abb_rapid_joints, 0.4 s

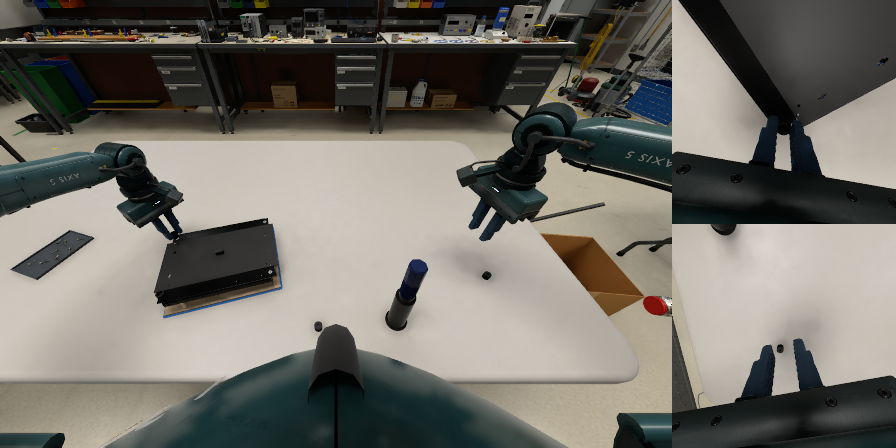R joints 101 60 -102 104 -86 86 -63, 449 -299 932, 0 0 -100, 96 28 0, 23. L joints 89 54 -106 68 -84 74 -107, 533 425 835, 0 0 -100, -87 49 0, 16. Torso joints 357. Base. Head 0 45. Camera 111 0 1287, 71 0 -71, 0 -100 0
T_ROB_R: MoveAbsJ [100.7,60.5,-102.1,104.4,-85.7,86.0,-62.8], vmax, fine, tool0;
T_ROB_R: g_MoveTo 23.5;
T_ROB_L: MoveAbsJ [88.8,54.2,-105.8,67.5,-84.1,74.5,-106.5], vmax, fine, tool0;
T_ROB_L: g_MoveTo 15.7;
Set_torso [356.7];
Set_base [0.0,0.0,0.0];
Set_head [0.0,45.0];

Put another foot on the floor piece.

T_ROB_R: MoveAbsJ [100.7,60.4,-102.1,104.4,-85.7,86.1,-62.7], vmax, fine, tool0;
T_ROB_L: MoveAbsJ [88.0,53.9,-105.8,67.2,-84.2,73.6,-106.5], vmax, fine, tool0;
T_ROB_L: g_MoveTo 0.0;
Set_base [0.0,0.1,0.0];
Set_head [0.1,45.0];
